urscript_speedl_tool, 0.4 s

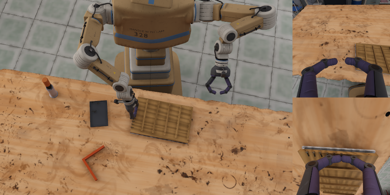R -18 1717 590, 23 97 -9, 20 5 98, 0, tips 0 -7 130, 0 7 130. L 384 1509 614, -3 67 -74, -100 0 4, 17, tips 0 17 130, 0 -16 130. Base. Camera 1742, 2 93 37, 100 -2 0

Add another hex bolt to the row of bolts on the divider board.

speedl(in_tool([0.000, 0.000, 0.000, 0.00, 0.00, 0.00]), a=5) # right
rq_move(245) # right
set_thumb([0.000, -0.012, 0.002]) # right
set_index([0.000, 0.013, 0.000]) # right
speedl(in_tool([0.000, 0.000, 0.000, 0.00, 0.00, 0.00]), a=5) # left
rq_move(221) # left
set_thumb([0.000, 0.000, 0.000]) # left
set_index([0.000, 0.000, 0.000]) # left
set_base([0.000, 0.000, 0.000])
